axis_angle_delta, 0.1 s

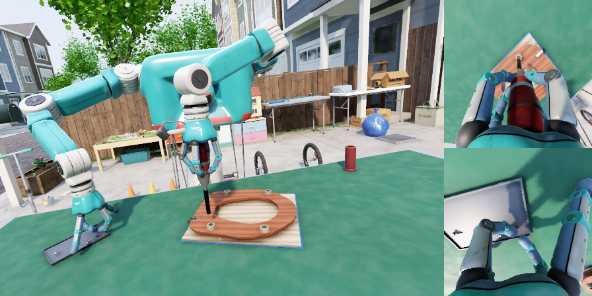R 413 -357 18, 2 7 -100, 27 96 7, 7, tips 0 -10 111, 96 0 109, 0 10 111, -92 0 112. L 503 -28 190, 1 -2 -100, -33 -94 2, 27, tips 0 24 122, 17 0 122, 0 -17 122, -24 0 122. Base. Camera 1055 -23 382, -96 8 -25, 12 99 -12

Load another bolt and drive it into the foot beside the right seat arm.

right position: -0.1 0.0 -1.2; rotation: -0.68 -0.73 -0.07 0.1; thumb: 0.0 0.0 0.0; index: 0.1 0.0 0.0; middle: 0.0 0.0 0.0; ring: -0.4 0.0 -0.4
left position: 0.0 0.0 0.2; gripper: 1.2; thumb: 0.0 -3.0 -2.0; index: -3.4 0.1 -2.5; middle: -0.3 3.7 -3.0; ring: 4.2 0.1 -3.2
base: 0.0 0.0 0.0
